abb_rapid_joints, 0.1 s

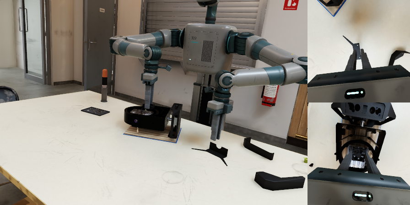R joints 80 20 -89 99 -99 89 -35, 577 -33 138, -1 0 -100, 91 41 -1, 49. L joints 71 56 -87 109 -105 81 -48, 550 327 70, 0 -1 -100, -98 20 0, 17. Torso joints 724. Base. Camera 1547 690 475, -79 -56 -26, -60 80 8
T_ROB_R: MoveAbsJ [80.3,20.4,-89.1,99.3,-99.2,89.0,-35.2], vmax, fine, tool0;
T_ROB_R: g_MoveTo 48.9;
T_ROB_L: MoveAbsJ [70.6,55.8,-87.1,108.6,-104.8,81.1,-47.9], vmax, fine, tool0;
T_ROB_L: g_MoveTo 16.9;
Set_torso [723.8];
Set_base [0.0,0.0,0.0];

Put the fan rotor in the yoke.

T_ROB_R: MoveAbsJ [79.0,20.7,-89.9,98.6,-100.0,88.3,-36.0], vmax, fine, tool0;
T_ROB_R: g_MoveTo 38.8;
